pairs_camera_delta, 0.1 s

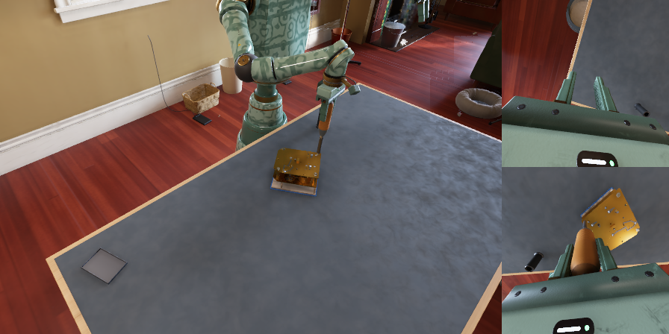R 261 -181 1080, -1 74 68, -64 52 -57, 37. L 729 -634 1320, 31 78 54, -66 58 -47, 33. Base. Camera 866, 0 -74 -68

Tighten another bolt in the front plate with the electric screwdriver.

R: position x=+0 y=+0 z=+0 rotation rx=+0.1 ry=+0.1 rz=-0.1 grip=-10 | L: position x=+0 y=+0 z=+0 | base forward=+0 left=+0 turn_left=+0.0
